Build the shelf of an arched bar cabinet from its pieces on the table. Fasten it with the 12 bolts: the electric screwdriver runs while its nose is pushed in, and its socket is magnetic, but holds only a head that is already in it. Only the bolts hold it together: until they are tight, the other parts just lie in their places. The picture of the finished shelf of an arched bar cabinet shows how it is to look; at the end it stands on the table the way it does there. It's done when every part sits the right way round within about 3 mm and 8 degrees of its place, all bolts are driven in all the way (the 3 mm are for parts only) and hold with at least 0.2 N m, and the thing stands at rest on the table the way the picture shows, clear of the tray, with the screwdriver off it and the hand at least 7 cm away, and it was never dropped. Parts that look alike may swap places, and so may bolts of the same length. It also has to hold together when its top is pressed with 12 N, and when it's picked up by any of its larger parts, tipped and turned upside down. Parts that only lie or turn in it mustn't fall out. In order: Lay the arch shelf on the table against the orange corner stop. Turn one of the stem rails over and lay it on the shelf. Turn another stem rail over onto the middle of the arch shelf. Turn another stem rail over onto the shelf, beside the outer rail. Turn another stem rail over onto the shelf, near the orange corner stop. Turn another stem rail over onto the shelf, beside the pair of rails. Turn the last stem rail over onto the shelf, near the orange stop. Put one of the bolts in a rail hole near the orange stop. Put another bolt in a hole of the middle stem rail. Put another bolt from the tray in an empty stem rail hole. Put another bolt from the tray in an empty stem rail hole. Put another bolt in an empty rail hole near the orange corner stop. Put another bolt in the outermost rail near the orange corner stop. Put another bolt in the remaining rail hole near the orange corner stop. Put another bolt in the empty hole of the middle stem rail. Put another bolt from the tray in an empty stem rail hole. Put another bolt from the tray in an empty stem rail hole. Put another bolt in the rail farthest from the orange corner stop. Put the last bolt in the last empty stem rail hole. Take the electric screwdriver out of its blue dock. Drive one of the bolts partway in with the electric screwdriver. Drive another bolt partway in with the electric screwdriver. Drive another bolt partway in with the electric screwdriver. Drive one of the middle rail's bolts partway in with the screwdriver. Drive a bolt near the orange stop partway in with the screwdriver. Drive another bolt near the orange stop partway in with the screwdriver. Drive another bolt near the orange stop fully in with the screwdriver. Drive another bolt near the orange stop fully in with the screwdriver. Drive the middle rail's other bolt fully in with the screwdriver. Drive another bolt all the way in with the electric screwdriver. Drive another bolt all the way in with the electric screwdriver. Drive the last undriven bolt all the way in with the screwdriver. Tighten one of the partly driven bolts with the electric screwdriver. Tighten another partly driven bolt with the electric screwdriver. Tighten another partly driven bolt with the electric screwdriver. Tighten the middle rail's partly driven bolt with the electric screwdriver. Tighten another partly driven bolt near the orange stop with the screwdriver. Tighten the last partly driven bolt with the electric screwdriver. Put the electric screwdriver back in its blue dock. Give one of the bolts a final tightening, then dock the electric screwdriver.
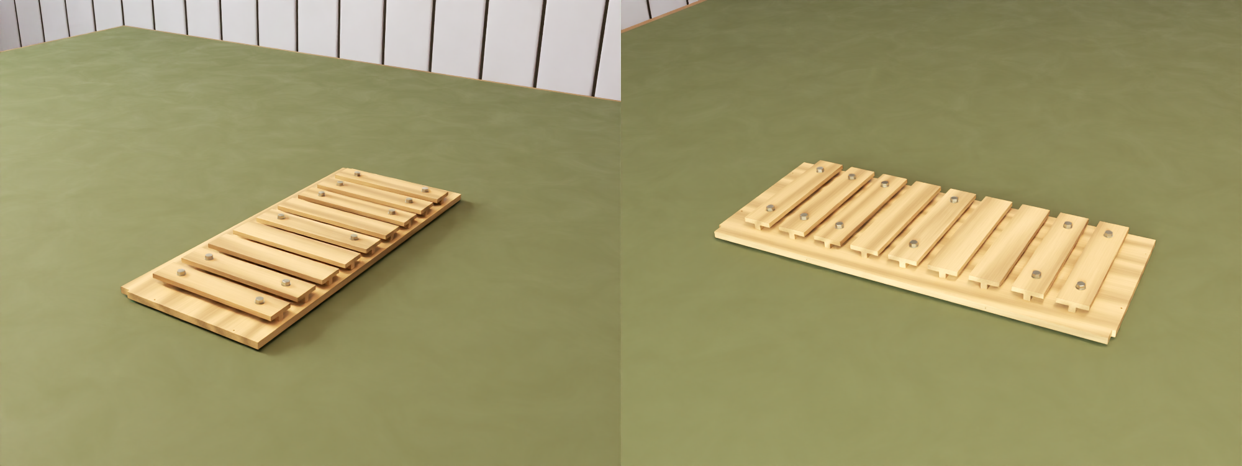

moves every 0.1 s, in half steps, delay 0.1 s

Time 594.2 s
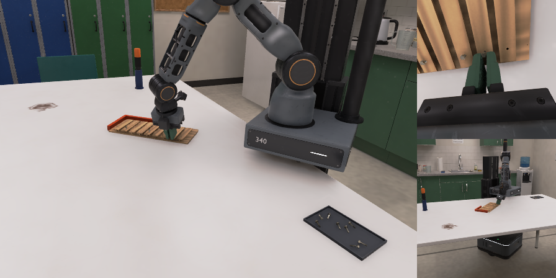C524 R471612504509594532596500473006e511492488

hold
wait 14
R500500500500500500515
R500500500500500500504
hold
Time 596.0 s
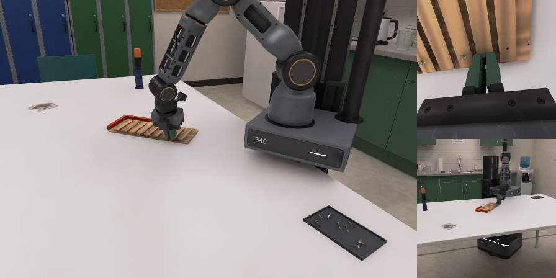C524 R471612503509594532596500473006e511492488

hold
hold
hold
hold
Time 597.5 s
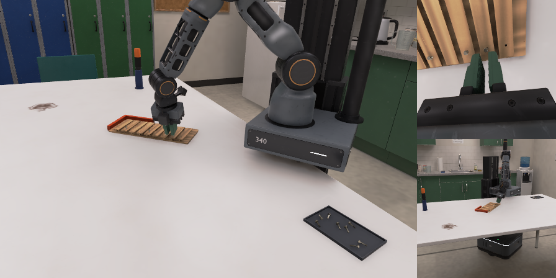C524 R471607503509594532596500473010e514488488

R524498476492480500500
R538498461488466502500
R551498449482454501511
R563496439477446501500
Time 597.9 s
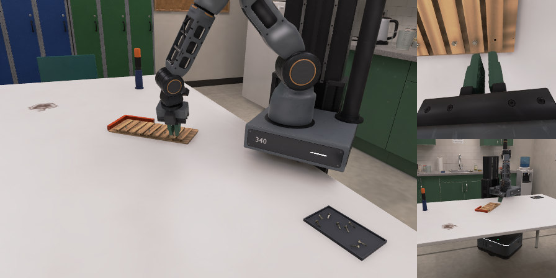C524 R477606497502597526600500492010e520483486

R566496436476444497500
R567496438477444494500
R563498441477444492500
R562498443478444490500
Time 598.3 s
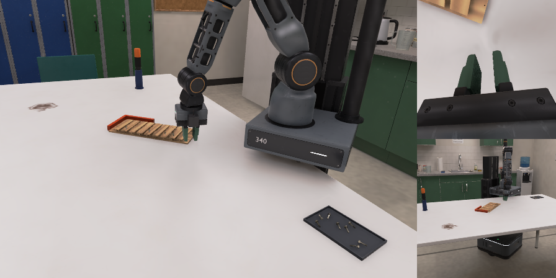C524 R492605483497600509594500533021e529478483

R562498443479446487500
R562498443479444486500
R564498443480442483500
R564498443484442482500
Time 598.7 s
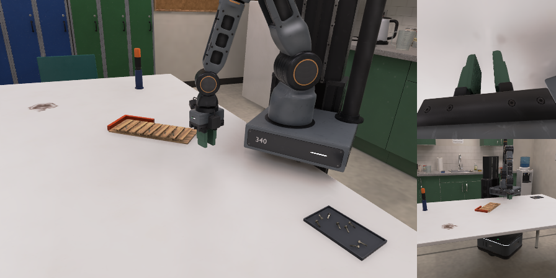C524 R505605471506600494572500569021e533476480

R564496443485442479500
R564496443487440477500
R561496441489440476500
R560498442492440475500
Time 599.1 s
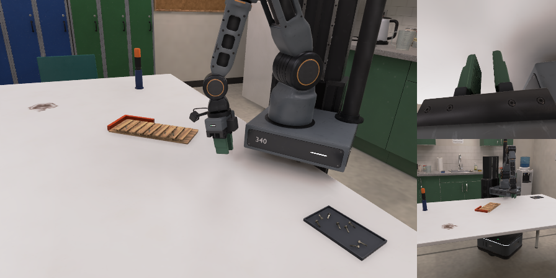C524 R519604459524597492535500594021e534476473

R558498443494440473500
R558496443498442471500
R558496443501442475500
R557496441503440474500
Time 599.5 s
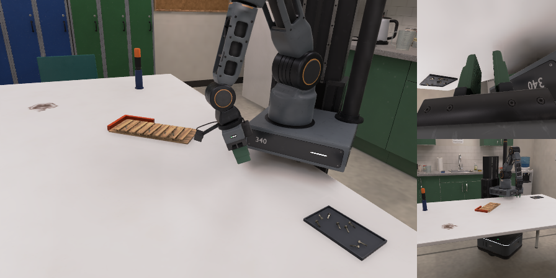C524 R532603447543590504491499600021e535480461

R555496439507440475500
R555496439509440476500
R555498439512440478500
R552500438514442479500
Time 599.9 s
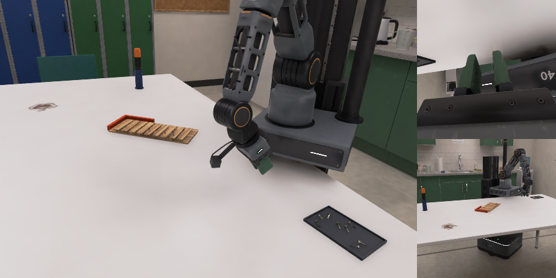C524 R544603434550581531448499585021e541486446

R551500436517442480500
R551502436518442482500
R551504436518442484500
R553506435521442487500
